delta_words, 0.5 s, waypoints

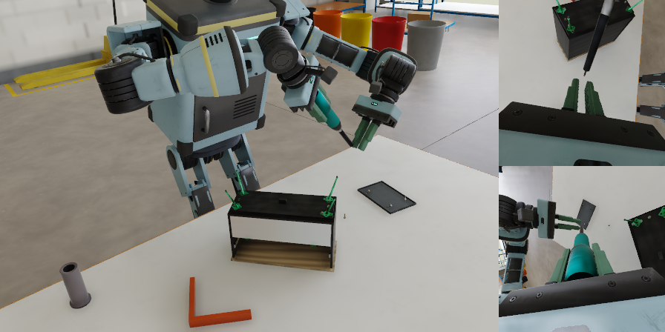R 143 359 910, 49 78 39, -31 58 -75, 36. L 251 494 990, -51 78 -37, -62 -2 79, 12. Base. Camera 716, -3 48 88, 100 7 0

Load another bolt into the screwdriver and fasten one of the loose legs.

R left 3 up 30 near 49 tipnear 9 tipleft 12 close 36 L right 29 down 29 away 10 tipaway 20 ccw 27 tipleft 6
